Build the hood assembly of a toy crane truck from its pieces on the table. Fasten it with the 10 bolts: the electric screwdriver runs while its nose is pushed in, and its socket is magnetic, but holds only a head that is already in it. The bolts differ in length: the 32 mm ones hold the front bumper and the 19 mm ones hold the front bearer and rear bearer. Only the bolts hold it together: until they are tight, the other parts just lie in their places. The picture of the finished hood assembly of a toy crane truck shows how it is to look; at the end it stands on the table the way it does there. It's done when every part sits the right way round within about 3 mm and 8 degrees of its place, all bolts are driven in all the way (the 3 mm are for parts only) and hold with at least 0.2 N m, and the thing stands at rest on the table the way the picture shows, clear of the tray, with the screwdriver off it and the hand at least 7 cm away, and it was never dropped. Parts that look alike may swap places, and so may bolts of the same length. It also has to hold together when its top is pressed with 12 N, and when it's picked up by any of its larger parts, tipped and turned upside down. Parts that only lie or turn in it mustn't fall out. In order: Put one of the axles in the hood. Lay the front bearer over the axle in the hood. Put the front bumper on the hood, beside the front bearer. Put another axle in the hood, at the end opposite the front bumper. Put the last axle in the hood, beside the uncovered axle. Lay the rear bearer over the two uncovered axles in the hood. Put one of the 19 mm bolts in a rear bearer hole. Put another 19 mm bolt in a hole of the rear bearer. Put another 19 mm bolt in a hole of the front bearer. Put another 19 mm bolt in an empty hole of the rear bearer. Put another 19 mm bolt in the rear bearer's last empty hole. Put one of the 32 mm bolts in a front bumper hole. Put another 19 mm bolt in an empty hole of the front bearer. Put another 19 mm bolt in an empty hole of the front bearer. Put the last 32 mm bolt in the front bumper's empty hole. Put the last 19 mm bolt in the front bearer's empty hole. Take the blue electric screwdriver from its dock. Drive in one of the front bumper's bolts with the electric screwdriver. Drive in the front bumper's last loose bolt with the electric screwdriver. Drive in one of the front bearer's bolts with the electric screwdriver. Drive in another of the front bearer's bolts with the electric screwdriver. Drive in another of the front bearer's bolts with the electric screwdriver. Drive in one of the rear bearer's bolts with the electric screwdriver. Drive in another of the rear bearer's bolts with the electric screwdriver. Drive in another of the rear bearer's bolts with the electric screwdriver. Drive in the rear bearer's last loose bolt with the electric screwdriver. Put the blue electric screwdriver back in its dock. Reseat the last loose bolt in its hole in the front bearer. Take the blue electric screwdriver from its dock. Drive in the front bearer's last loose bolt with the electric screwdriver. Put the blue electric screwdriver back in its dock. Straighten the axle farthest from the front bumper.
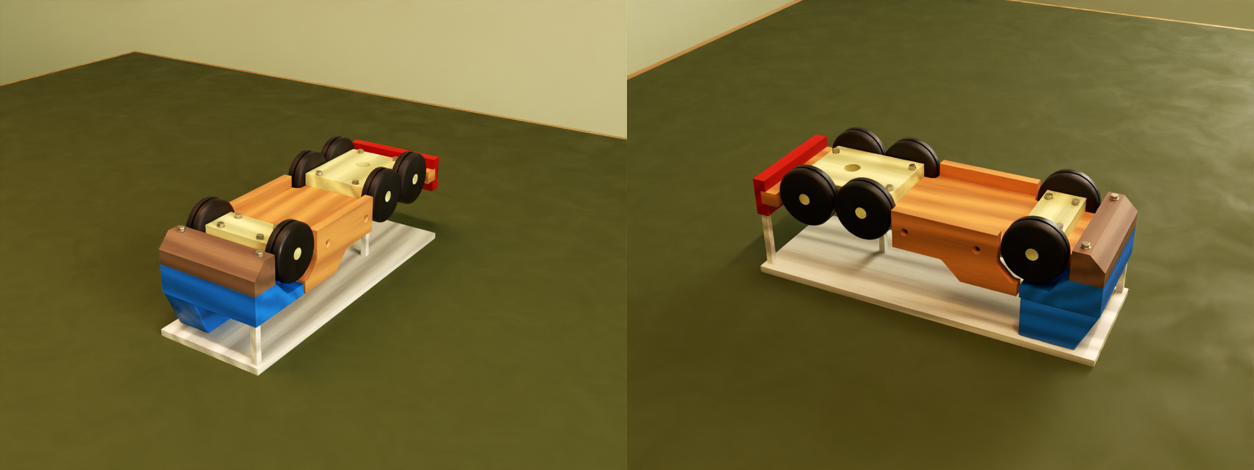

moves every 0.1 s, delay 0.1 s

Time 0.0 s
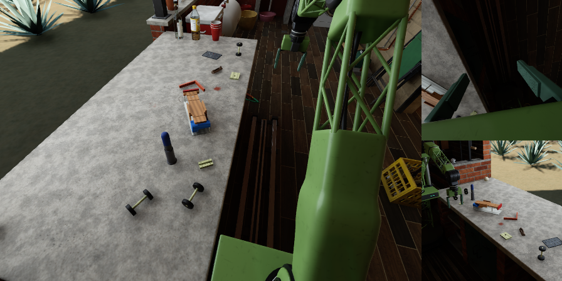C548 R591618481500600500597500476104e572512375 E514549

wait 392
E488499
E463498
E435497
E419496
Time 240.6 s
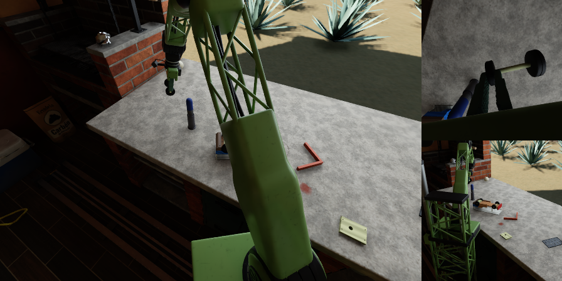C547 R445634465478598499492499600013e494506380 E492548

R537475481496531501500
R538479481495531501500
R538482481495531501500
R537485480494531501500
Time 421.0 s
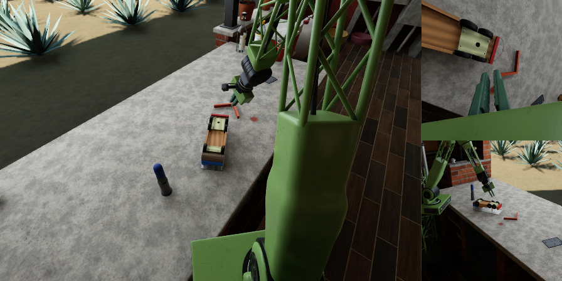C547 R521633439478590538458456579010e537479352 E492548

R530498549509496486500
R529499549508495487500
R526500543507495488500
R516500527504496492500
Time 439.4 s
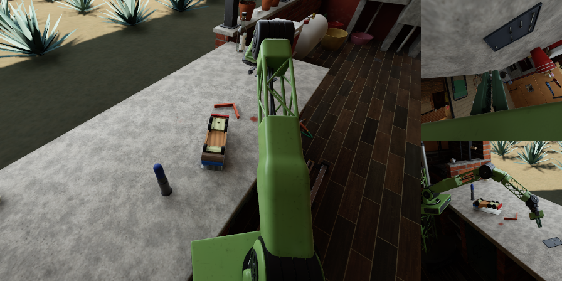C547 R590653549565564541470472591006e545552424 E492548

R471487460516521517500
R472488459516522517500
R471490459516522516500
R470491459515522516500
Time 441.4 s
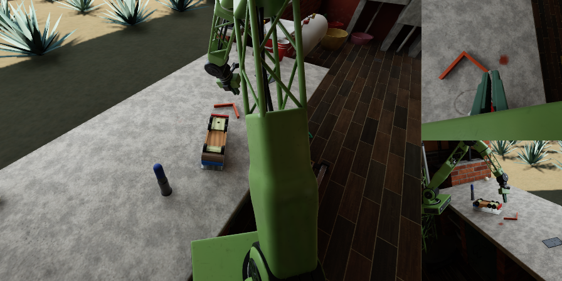C547 R526643460547584526576476439006e513497376 E492548

R469508457511527510500
R470511461509526509500
R474513465508523507500
R480516472506518505500
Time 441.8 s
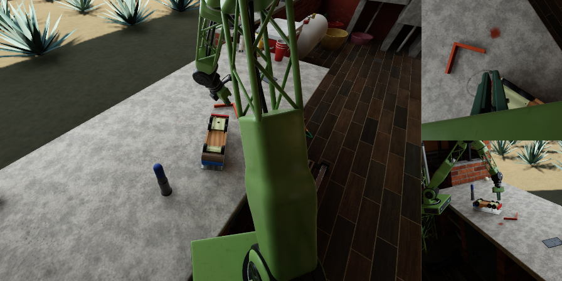C547 R514647442545586522549496413006e505494370 E492548

R486519481503512503500
R493518490500507502500
R497516496
R499512499
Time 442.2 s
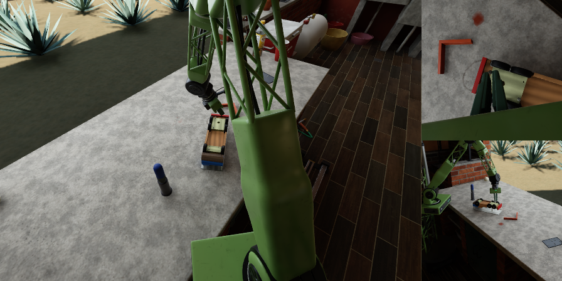C547 R510655436545587518538500408006e501498373 E492548

R500508500500500500500
R500504500
hold
R500500500
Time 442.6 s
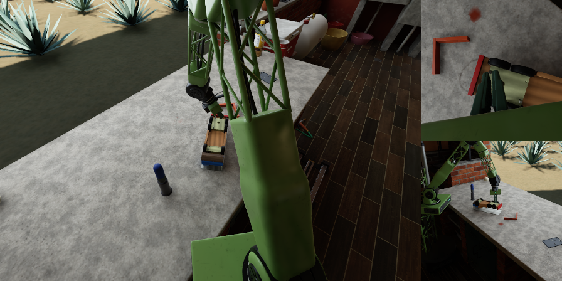C547 R510657436545587518538500408006e500499375 E492548

hold
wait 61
R501502501500500499500
R501503501
R500503501
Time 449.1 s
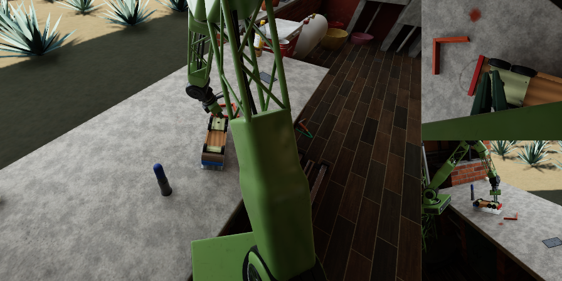C547 R510658437546587518538499408006e500500375 E492548

R500502500
R500503500
hold
R500501500
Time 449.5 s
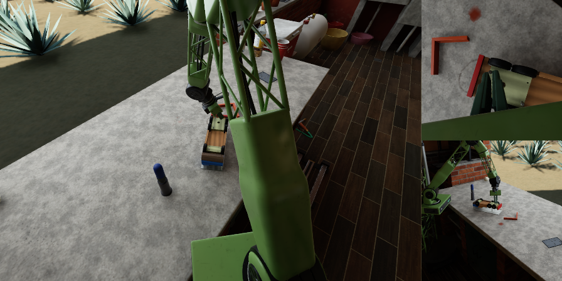C547 R510659437546587518538500408006e500500376 E492548

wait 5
R500501500
R500502500
hold
R500501500
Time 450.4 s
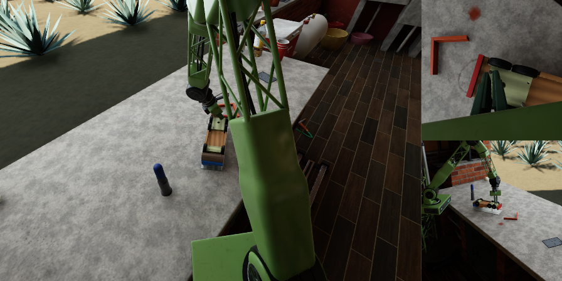C547 R510659437546587518538499408006e500501376 E492548

R500501500
R500502500
R500503500
R500503500
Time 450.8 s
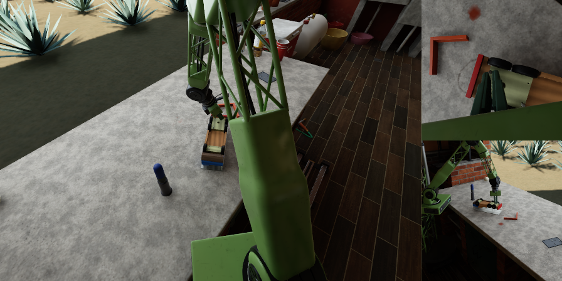C547 R510660437546587518538499408006e499501377 E492548

R500502500
hold
hold
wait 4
R500500500500500500514
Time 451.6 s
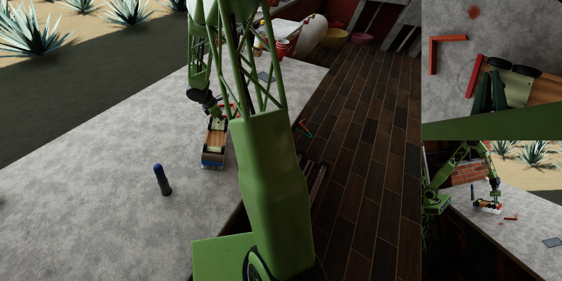C547 R510661437546587518538500408006e499502377 E492548

R500500500500500500505
hold
hold
hold
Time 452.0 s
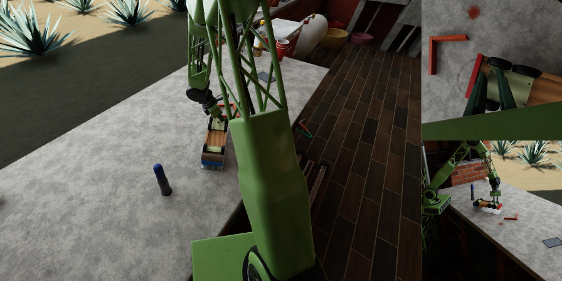C547 R510661437546587518538500408020e499502377 E492548

hold
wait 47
R500499500
R500495500
R500489500
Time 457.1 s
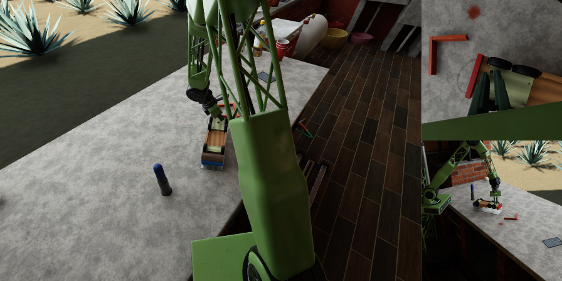C547 R510660437546587518538499408011e499501377 E492548

R500483500501501500500
R501478501502502501500
R502474504503503504500
R504472507505507507500
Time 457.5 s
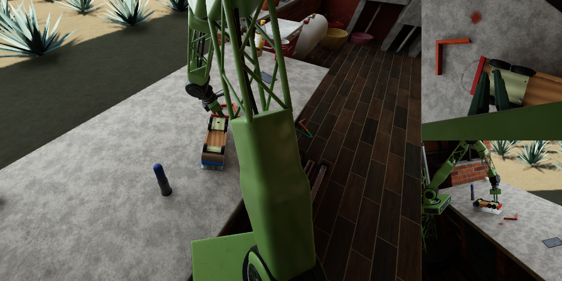C547 R510651438544588520535503407011e503495370 E492548

R508470513507514511500
R511470520508519516500
R513474525508522519500
R514479526508523519500
